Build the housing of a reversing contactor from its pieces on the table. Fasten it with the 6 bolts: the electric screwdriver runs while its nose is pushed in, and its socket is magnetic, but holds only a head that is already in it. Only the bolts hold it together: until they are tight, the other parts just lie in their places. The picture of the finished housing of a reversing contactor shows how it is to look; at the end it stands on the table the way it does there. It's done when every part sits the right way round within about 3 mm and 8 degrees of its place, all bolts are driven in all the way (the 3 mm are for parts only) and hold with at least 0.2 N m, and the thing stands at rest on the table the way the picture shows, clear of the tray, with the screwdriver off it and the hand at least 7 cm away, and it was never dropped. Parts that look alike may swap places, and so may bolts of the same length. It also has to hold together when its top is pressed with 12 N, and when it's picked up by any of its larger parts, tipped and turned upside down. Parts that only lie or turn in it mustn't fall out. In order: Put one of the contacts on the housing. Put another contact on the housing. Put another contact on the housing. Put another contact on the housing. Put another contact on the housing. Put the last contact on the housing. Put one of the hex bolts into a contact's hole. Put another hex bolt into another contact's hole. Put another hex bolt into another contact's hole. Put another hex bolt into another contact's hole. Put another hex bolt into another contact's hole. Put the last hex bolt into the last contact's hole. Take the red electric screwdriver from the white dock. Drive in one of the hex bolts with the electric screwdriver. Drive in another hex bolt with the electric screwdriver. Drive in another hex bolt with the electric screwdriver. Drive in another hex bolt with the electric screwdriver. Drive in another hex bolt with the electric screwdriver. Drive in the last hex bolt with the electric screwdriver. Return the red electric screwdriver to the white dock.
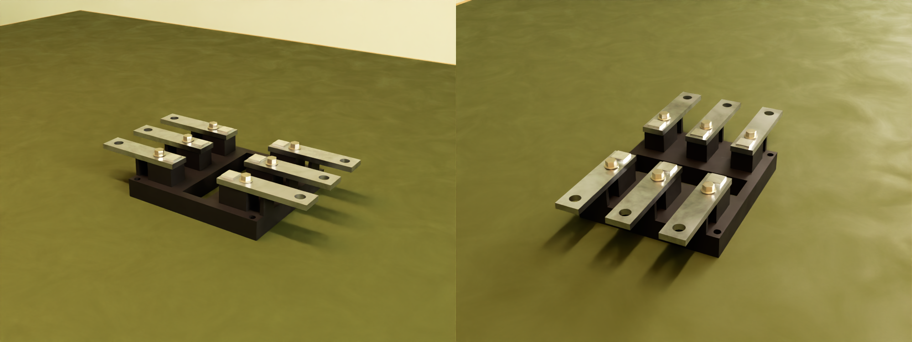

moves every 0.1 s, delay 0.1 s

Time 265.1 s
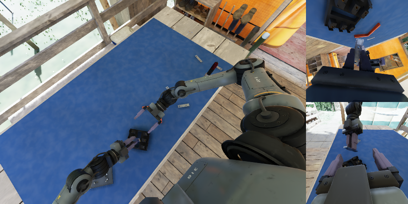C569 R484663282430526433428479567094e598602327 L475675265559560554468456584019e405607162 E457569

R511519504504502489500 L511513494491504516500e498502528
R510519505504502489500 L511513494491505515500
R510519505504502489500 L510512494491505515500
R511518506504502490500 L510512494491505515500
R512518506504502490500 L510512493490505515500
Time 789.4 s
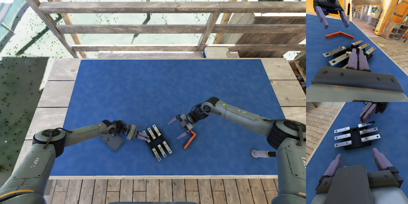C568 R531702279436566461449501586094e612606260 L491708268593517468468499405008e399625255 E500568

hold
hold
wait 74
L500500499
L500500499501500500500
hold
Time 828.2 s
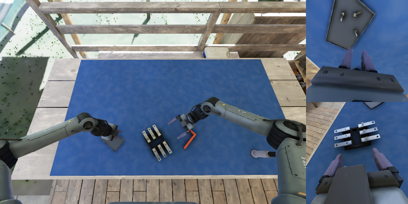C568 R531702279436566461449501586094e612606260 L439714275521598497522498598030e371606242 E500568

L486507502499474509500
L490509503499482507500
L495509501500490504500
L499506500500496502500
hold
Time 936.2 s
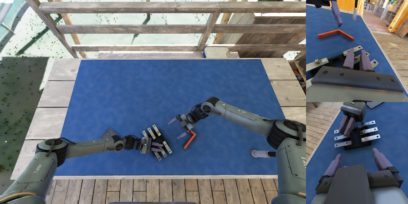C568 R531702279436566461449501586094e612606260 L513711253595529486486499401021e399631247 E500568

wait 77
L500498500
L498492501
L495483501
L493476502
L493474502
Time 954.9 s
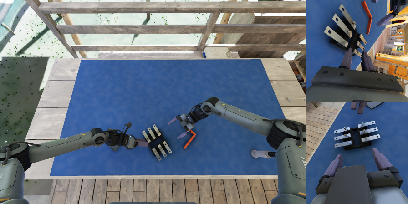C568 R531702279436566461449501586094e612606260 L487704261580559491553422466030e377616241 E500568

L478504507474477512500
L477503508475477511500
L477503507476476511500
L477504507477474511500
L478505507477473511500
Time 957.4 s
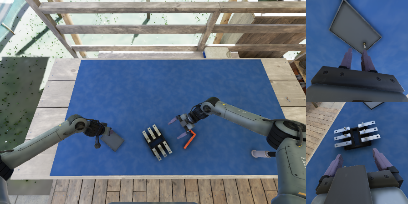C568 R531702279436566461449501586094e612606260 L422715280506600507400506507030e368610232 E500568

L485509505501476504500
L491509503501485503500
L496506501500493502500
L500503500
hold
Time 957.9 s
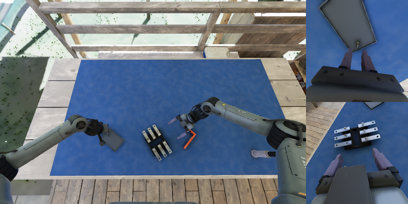C569 R531702279436566461449501586094e612606260 L416719281497600508403499475030e369612231 E500568

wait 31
L500500500500500500492
L500501498
L501502494500500500488
L503503489500499500500
L504504486
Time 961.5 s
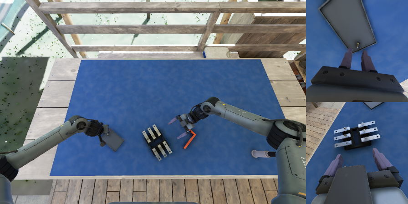C568 R531702279436566461449501586094e612606260 L416720280497600508403499475030e369613230 E500568

L504505485e497498495
L504505485501499500500
L503506488
L502508492
L501509497
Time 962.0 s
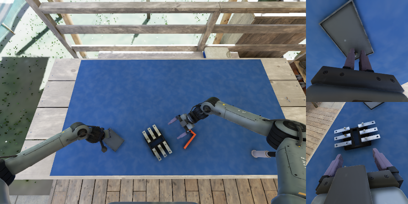C568 R531702279436566461449501586094e612606260 L418722273497600509404499473018e368613227 E500568

L500509500
L500507501
L501505500
L501503500
hold
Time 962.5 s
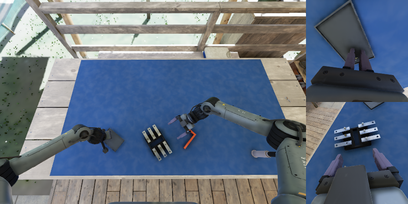C568 R531702279436566461449501586094e612606260 L418726272497600509404499473018e370615227 E500568

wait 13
L501502500500500500493
hold
hold
L500502500500500500504
L500502500500500500504
L499502500500500500504
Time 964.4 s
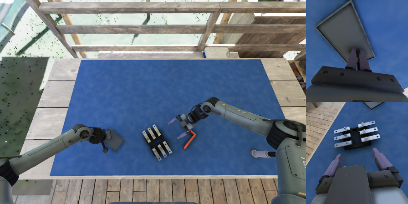C568 R531702279436566461449501586094e612606260 L419726272498600509404500474011e370615227 E500568

hold
L499502500500499500504
L500502500501499500504
hold
hold
hold
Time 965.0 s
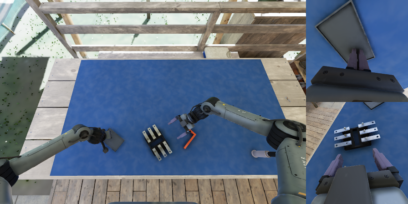C568 R531702279436566461449501586094e612606260 L419726272498600509404500473008e370615227 E500568

hold
hold
hold
hold
hold
hold
hold
hold
hold
hold
hold
hold
hold
hold
hold
hold
hold
L500502500500500500504
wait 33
L500501500
L500498500
L501491500
L501480500
L503473500
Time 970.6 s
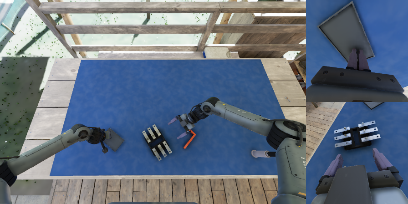C569 R531702279436566461449501586094e612606260 L419724272498600509404500473008e369614227 E500568

L506470500500498498500
L518475499499493493500
L535484497498488486500e498498500
L548492494498484481500
L553494493497482479500
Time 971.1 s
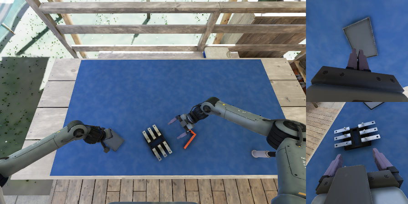C568 R531702279436566461449501586094e612606260 L430711271511599509409514460008e366609226 E500568

L555493492495481478500
L556493492493481478500
L556493493492482478500
L556493493491483478500e511516495
L557492493489483478500
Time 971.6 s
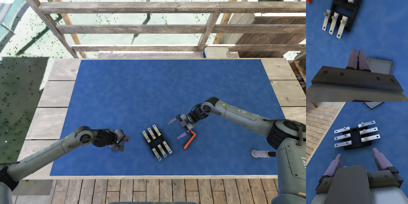C568 R531702279436566461449501586094e612606260 L461707267547588507441538429008e370616223 E500568

L557492494488484478500
L557493493486485478500
L556493494485487478500e527531486
L555492494485488479500e539539471
L553493493483489479500e551543460
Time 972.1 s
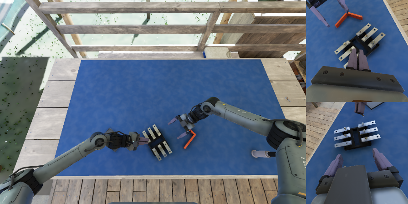C568 R531702279436566461449501586094e612606260 L493703264577563505480533408008e381630218 E500568

L552494491482490479500e559538462
L550494492482492480500e561531471
L543498494484494483500e552521484
L532506496489496488500
L518514498494498493500
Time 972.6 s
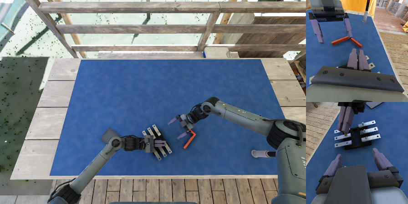C569 R531702279436566461449501586094e612606260 L519700260595532503502504400008e411649202 E500568

L506519499
L500516500499500500500
L499509500
L500504500
hold
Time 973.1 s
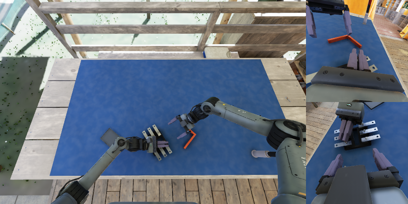C568 R531702279436566461449501586094e612606260 L522707259596529503503499400008e417650205 E500568

hold
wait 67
L500501500
L499502500
L500502500
L500502501499500500500
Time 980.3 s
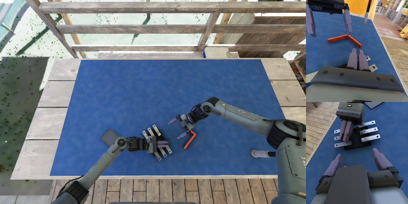C568 R531702279436566461449501586094e612606260 L522708259596529503503500400008e418651205 E500568

L501502501
hold
hold
hold
hold
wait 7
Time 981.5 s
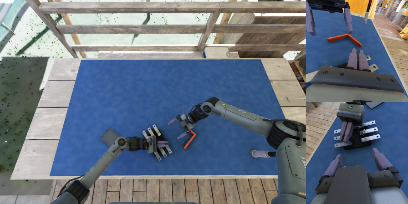C568 R531702279436566461449501586094e612606260 L522709259596529503503499400008e418651205 E500568

hold
hold
hold
hold
hold
hold
hold
hold
hold
hold
hold
hold
hold
hold
hold
hold
hold
hold
hold
hold
hold
hold
hold
hold
hold
hold
hold
hold
hold
hold
hold
hold
hold
hold
hold
hold
hold
hold
hold
hold
hold
hold
hold
hold
hold
hold
hold
hold
hold
hold
hold
hold
hold
hold
hold
hold
hold
hold
hold
hold
hold
hold
hold
hold
hold
hold
L500500499
hold
L500500499500500501500
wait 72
L499501500
L499502500
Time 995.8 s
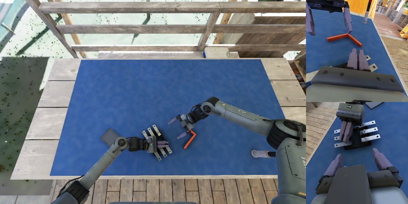C568 R531702279436566461449501586094e612606260 L522709259595530503503499400008e418651205 E500568

hold
L500503500
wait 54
L499503500
hold
hold
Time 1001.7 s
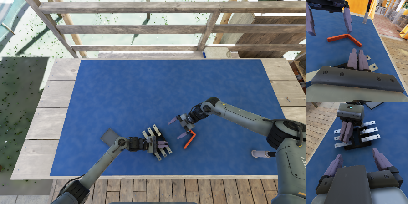C568 R531702279436566461449501586094e612606260 L522709259596529503503499400008e418651205 E500568

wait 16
L499501500
L500500500
L500498500
hold
hold
hold
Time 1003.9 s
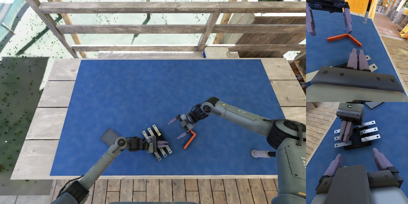C568 R531702279436566461449501586094e612606260 L522708259595530503503499400008e418651205 E500568

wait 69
L500499500
hold
L499500499
L499501499
L500502500
L500502501
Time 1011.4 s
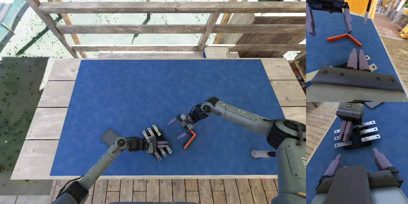C568 R531702279436566461449501586094e612606260 L522708259595530503503499400008e418651205 E500568

L500501501
L500501500
L500502500
hold
L500501500
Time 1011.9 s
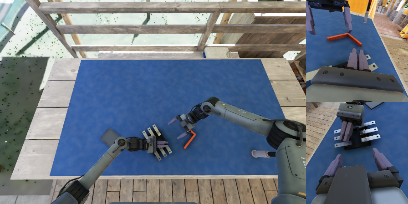C568 R531702279436566461449501586094e612606260 L522709259595530503503499400008e418651205 E500568

L500501500
hold
hold
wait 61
L500503500
L500505500
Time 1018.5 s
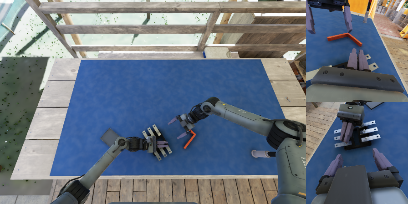C568 R531702279436566461449501586094e612606260 L522710259595530503503499400008e418651205 E500568

L501504500
hold
hold
hold
hold
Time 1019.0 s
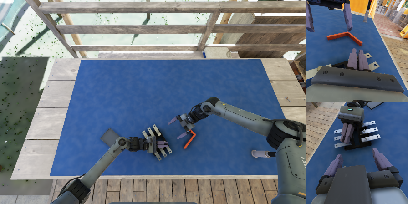C568 R531702279436566461449501586094e612606260 L522711259595530503503499400008e419651206 E500568

L500500501500500500514
L500500501500500500513
hold
hold
hold
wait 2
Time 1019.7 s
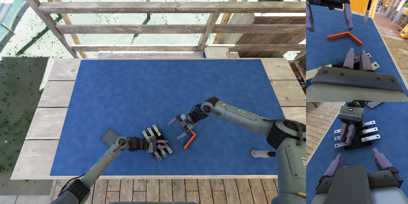C568 R531702279436566461449501586094e612606260 L522711259595530503503499400021e419651206 E500568

L500500499
hold
hold
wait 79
L500498500
L499494500
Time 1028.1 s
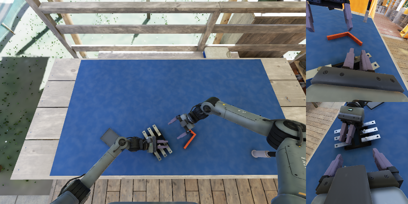C568 R531702279436566461449501586094e612606260 L522711259595530503503499400021e419651206 E500568

L497487500
L496479501e495499489
L496475500e499499485
L497475499
L498483499e500499490
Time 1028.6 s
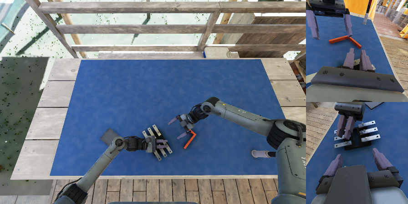C568 R531702279436566461449501586094e612606260 L520703259595530503503499400021e417650201 E500568

L497492500
hold
hold
hold
hold
hold
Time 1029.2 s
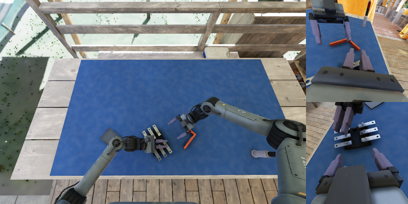C568 R531702279436566461449501586094e612606260 L519698259595530503503499400021e417650199 E500568

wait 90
R500498500 L500497500
R500493500e500493500 L500492500e501493499
R500486500e499486500 L500486500e502485500
R500481501e499480500 L500481500e501479500
R500477500e499476500 L500477500e500476501
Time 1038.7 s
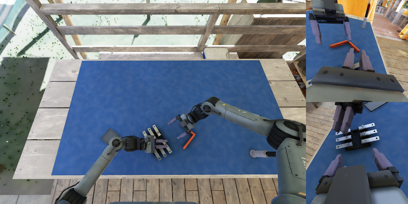C568 R529699280436566461448501586094e611604262 L518695260595530504504499400021e416648198 E500568

R500472500e500472500 L500473500e500472501
R500469500e499468500 L500469500e501467501
R501467500e498466499 L500467500e502462501
R501466499e496465498 L501466500e501457503
R500467500e494465497 L501467500e500452505
